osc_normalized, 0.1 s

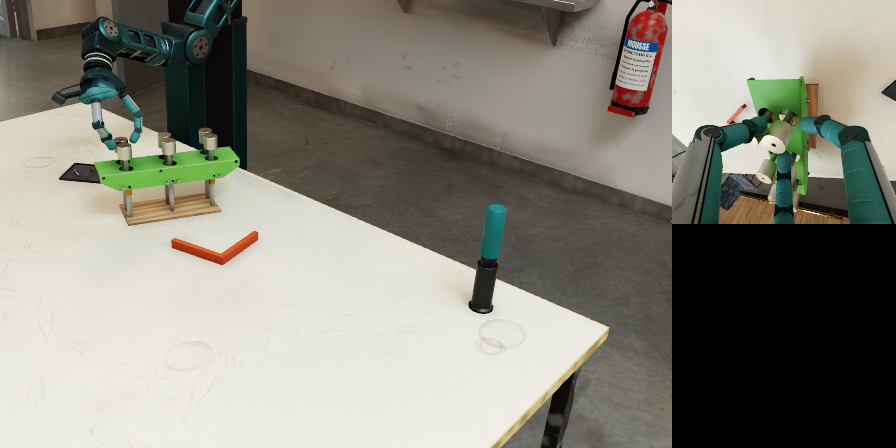R 231 -556 930, 40 0 -92, -46 87 -20, 46, tips 0 -32 153, 27 15 153, -27 16 152. Base. Camera 1596 -1465 1572, -56 69 -46, 76 65 5

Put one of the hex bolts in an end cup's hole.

[-0.012, -0.002, 0.050, 0.000, 0.000, 0.000, 0.38, 0.000, 0.000, 0.000, 0.000, 0.000, 0.000, 0.000, 0.000, 0.000, 0.000, 0.000, 0.000]
